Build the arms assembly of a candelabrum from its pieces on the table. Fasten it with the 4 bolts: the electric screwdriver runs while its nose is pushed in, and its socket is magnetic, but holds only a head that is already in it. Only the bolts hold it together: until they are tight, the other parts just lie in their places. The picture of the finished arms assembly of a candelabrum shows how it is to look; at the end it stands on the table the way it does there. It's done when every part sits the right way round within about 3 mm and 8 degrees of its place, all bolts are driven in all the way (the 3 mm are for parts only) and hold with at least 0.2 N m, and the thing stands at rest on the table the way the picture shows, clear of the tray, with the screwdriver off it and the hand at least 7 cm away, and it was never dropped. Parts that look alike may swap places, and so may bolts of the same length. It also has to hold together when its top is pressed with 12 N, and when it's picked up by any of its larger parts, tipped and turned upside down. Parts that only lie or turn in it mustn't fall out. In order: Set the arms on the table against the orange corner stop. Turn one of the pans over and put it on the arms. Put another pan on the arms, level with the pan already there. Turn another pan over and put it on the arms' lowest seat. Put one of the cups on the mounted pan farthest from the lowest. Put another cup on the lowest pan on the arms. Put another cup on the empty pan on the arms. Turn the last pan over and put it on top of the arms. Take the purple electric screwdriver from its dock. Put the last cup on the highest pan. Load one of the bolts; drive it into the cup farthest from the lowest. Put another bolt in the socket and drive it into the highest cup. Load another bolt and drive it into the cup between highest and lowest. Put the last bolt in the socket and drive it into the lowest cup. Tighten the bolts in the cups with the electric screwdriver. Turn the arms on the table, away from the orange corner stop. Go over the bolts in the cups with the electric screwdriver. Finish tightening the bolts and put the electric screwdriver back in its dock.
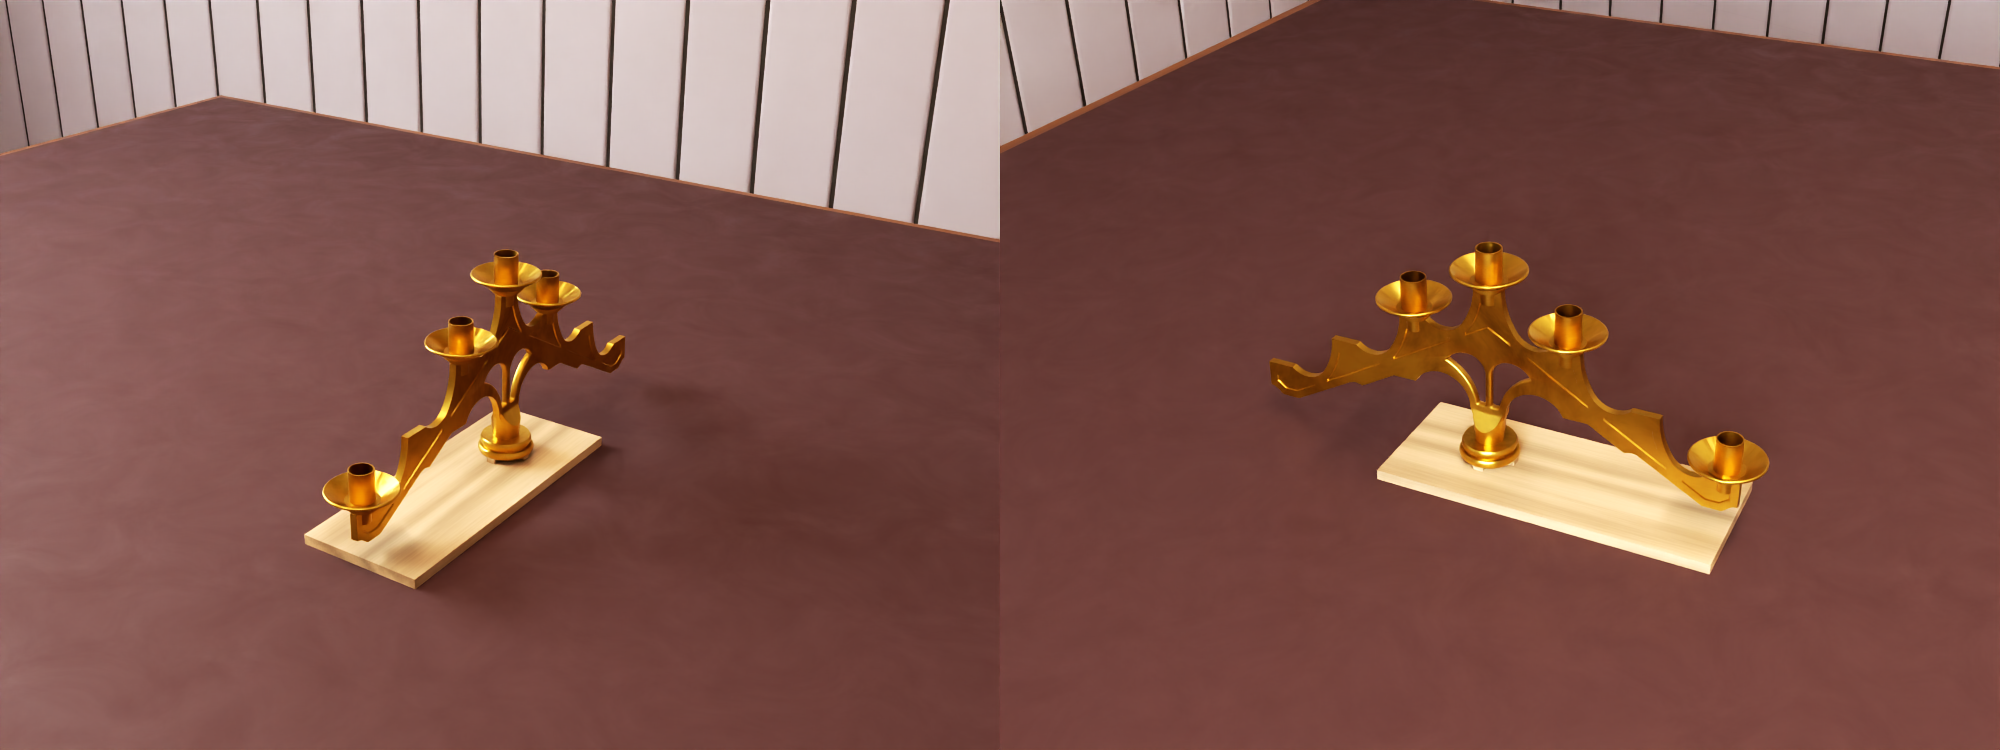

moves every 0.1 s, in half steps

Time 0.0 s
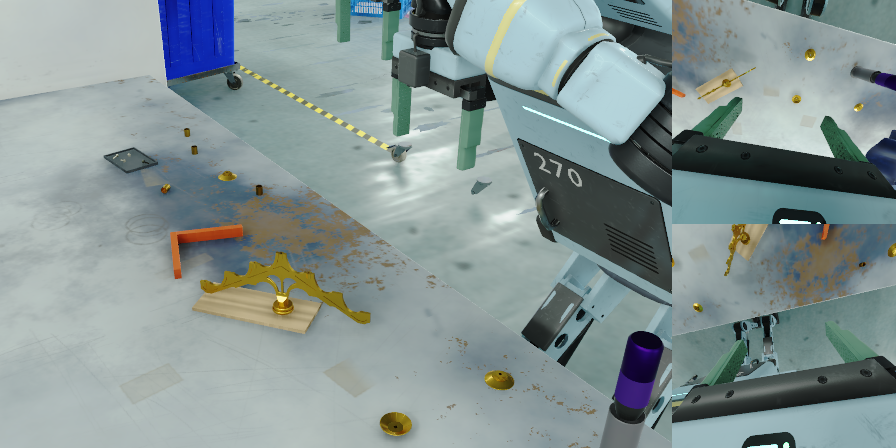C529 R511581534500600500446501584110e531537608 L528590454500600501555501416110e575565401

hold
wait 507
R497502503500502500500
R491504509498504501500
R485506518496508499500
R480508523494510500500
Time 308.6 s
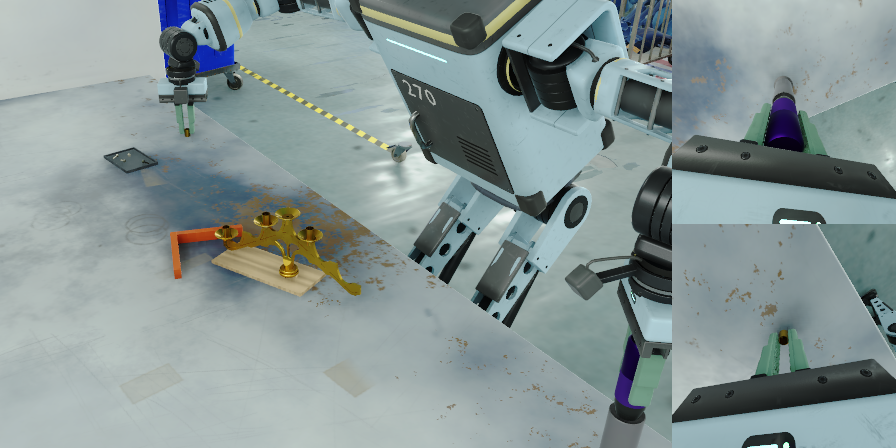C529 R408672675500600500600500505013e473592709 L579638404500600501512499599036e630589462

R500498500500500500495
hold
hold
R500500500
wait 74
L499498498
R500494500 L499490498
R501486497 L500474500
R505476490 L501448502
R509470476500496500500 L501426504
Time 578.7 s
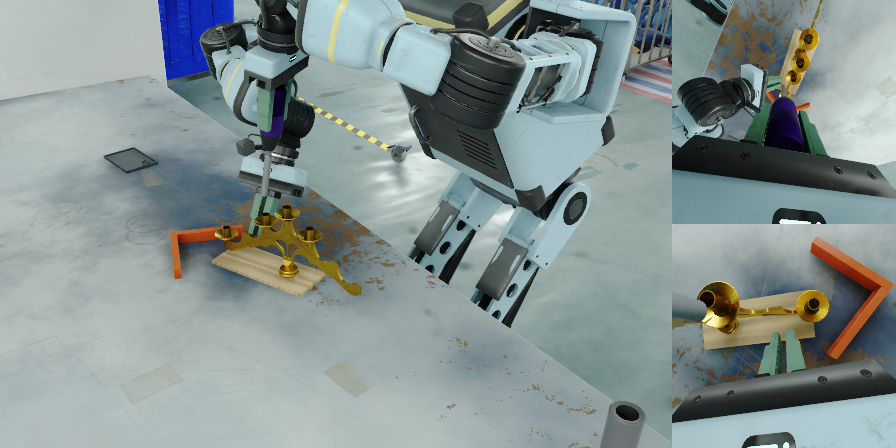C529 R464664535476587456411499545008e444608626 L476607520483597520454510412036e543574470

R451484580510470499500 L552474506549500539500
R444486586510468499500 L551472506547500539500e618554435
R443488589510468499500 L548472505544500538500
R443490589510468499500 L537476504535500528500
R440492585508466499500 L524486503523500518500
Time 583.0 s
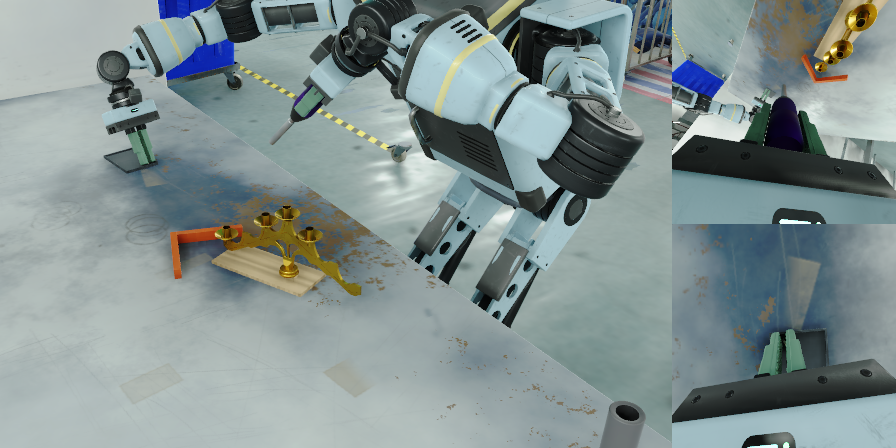C529 R395672629531591472433500426008e446601673 L489600522453569554448528419036e575589454

R501502502500500500492
hold
hold
hold
hold
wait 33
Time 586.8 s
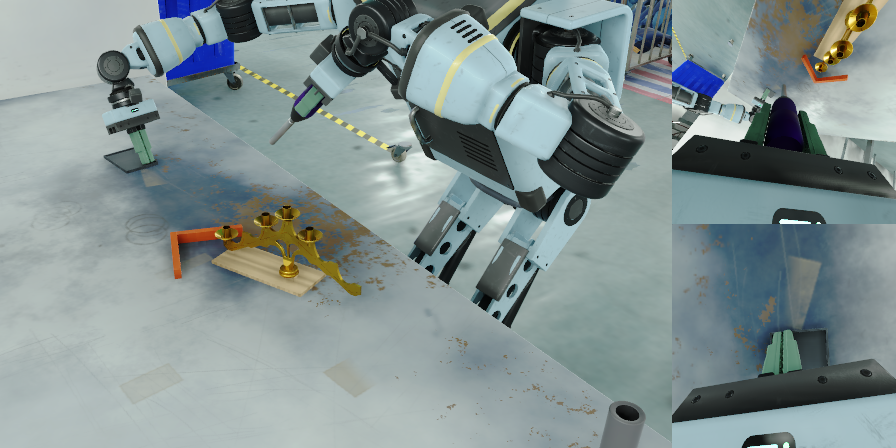C529 R396672630531591472433500426002e446601673 L489600522453569554448528419036e575589454

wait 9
R499496498
R501490497
R506476494499494503500
R514466485494486508500
R527464468489472518500
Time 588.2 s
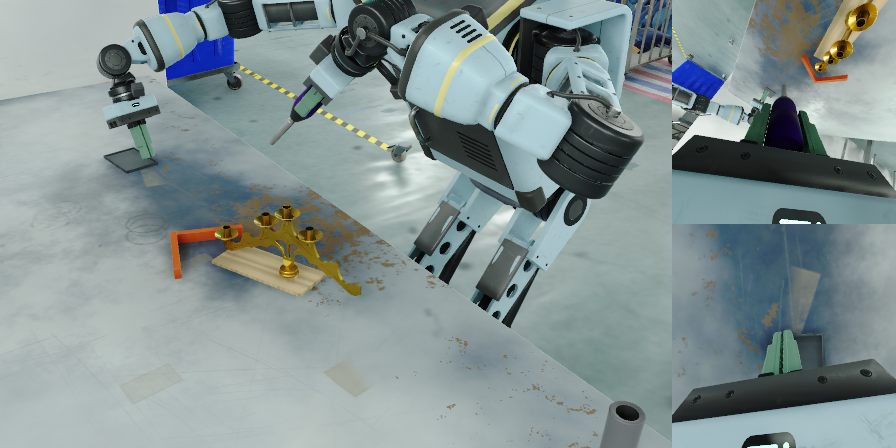C529 R396668629531591472435498424002e447598676 L489600522453569554448528419036e575589454

R540468449484456528500
R550470435480444536500
R557470430480438540500
R563470429483434544500e516484530
R566468425487434544500
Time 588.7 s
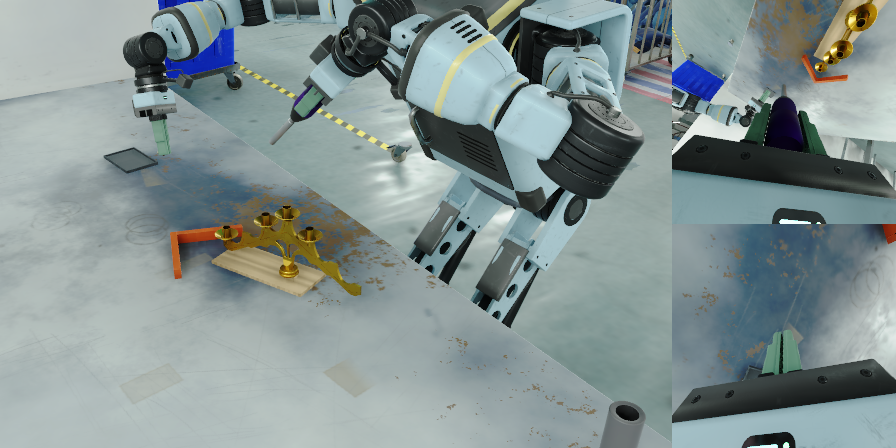C529 R411659612514594468490469405002e452594687 L489600522453569554448528419036e575589454

R567470423489434544500
R566470421492434545500
R565470423496434546500
R564464426498434545500e484488476
R563464429503434546500
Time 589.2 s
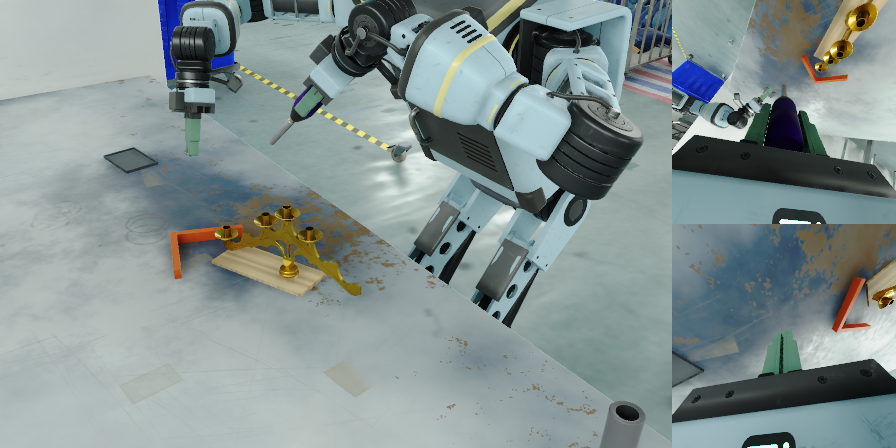C529 R429651591494593464560475424002e451592685 L489600522453569554448528419036e575590454

R563468429505436547500
R561470429507436546500
R561470429511436547500
R563470429513438546500
R563470424516438547500
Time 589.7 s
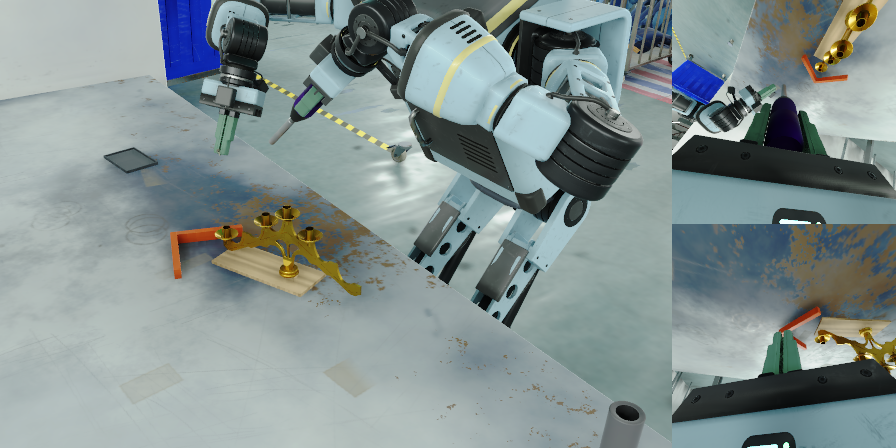C529 R446642572475589462595515475002e443590667 L489600522453569554448528419036e575590454

R565470423517444545500
R565466422517452539500e482460375
R562468427513466527500
R556472435507482515500
R544480454504492505500
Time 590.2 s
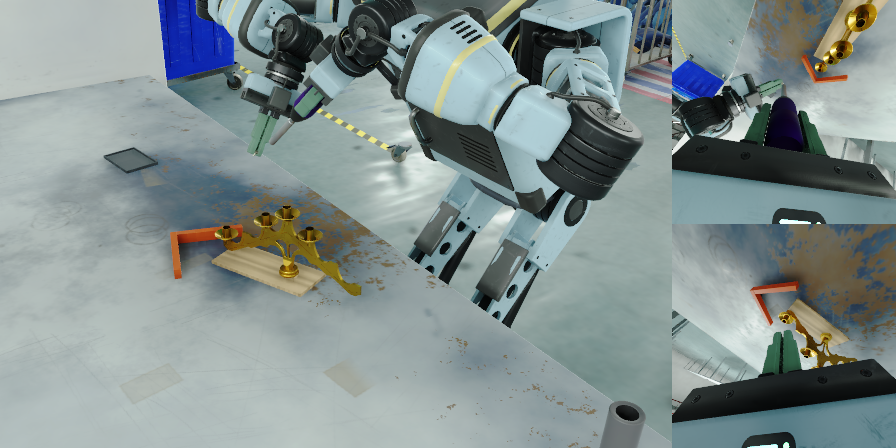C529 R462634553463584460588545514002e440581636 L489600522453569554448528419036e575589454

R528484472
R514492485
R504498494
hold
hold
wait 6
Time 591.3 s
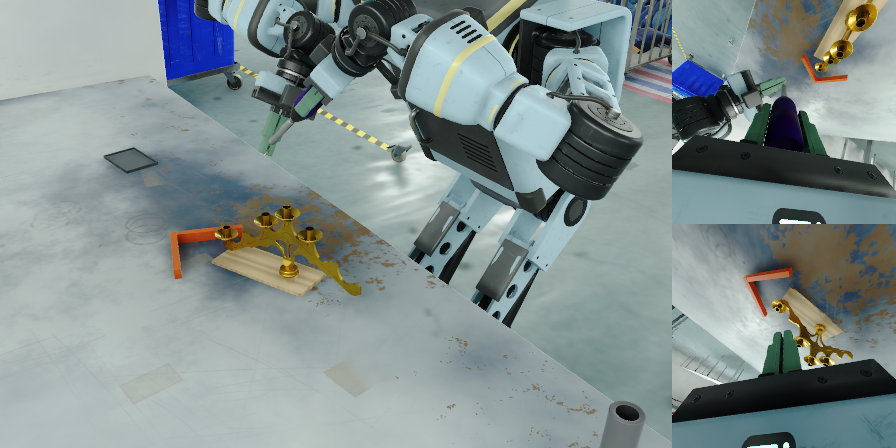C529 R468631547463584460587546516002e441580629 L489600522453569554448528419036e575589454

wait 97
R500498500
R502494499
R503490497
R504484494
R506482492
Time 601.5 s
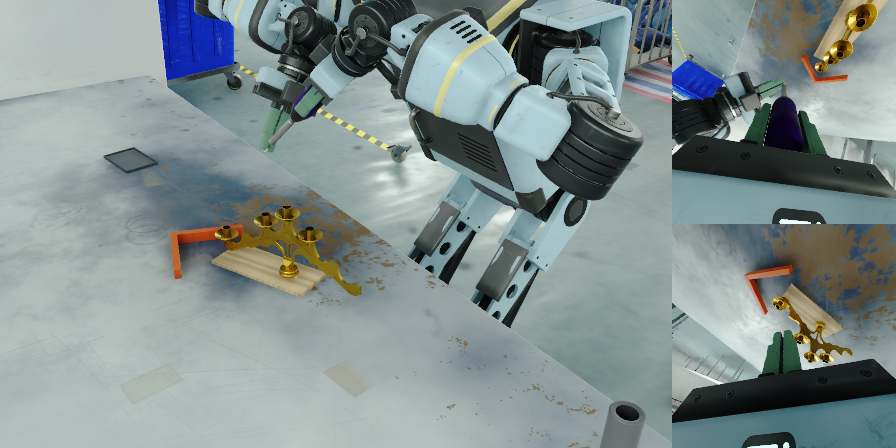C529 R468629547463584460587546516002e441579629 L489600522453569554448528419036e575589454

R506484492
R504488494
R505490496
hold
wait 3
R500500500
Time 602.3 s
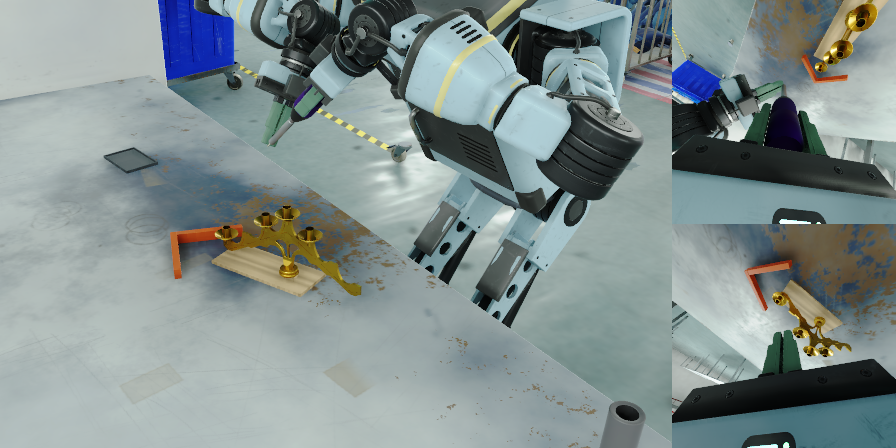C529 R470626545463584460587546516002e442577627 L489600522453569554448528419036e575589454

Re499514498
hold
hold
hold
R501498497
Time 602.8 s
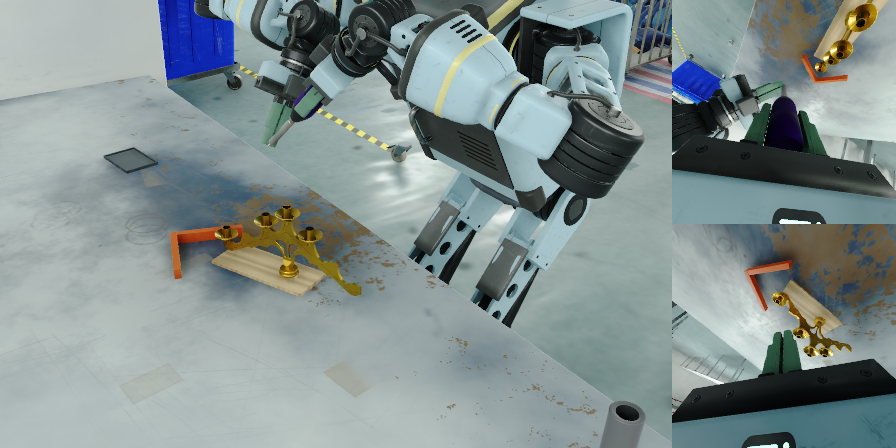C529 R470626545463584460588546516002e442578627 L489600522453569554448528419036e575589454

R503496495 L500498500497504503500
R503496495 L500498500494510506500
R503496495 L500498500491516511500
R503494497 L501500502487522517500
L501500502485524520500
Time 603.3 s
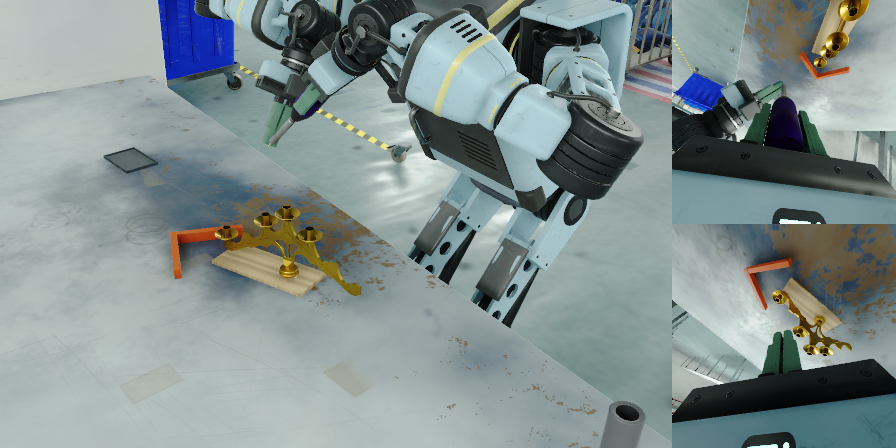C529 R470625544463584461587546516002e442578625 L489600522453570554437517424036e575589454

L499502503484524520500
L499500503484524520500
L499500503484524520500
L501500502486520515500
L501500502491514511500
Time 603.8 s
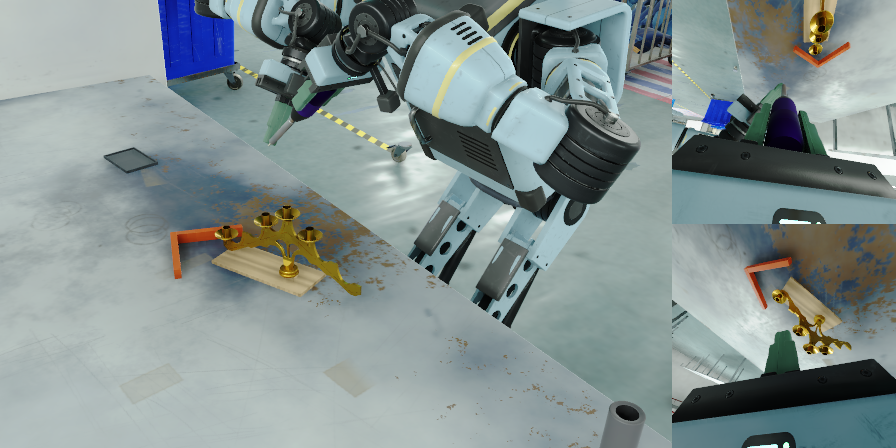C529 R470625544463584460587546516000e442578625 L489600522453570554421494439036e574591455

R500500500 L500500500496508506500
hold
hold
hold
hold
